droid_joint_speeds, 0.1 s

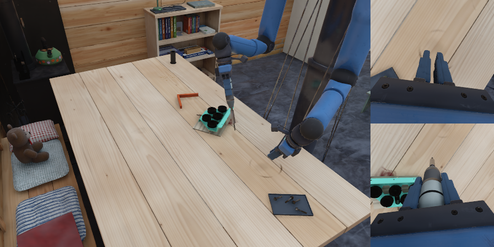R joints -9 -1 112 25 -106 57, 419 -72 263, 0 41 -91, 64 70 32, 36. L joints 22 -4 89 29 -90 92, 403 231 121, 11 -48 -87, -91 -41 11, 13. Torso joints 843. Base. Camera 1120 783 891, -39 -70 -60, -88 48 1

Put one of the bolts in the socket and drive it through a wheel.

[-0.03, 0.13, -0.07, -0.82, -0.26, -0.24, 1.00, 0.19, -0.03, 0.03, -0.44, 0.26, 0.92, 0.87, 0.000, 0.000, 0.000, 0.00]
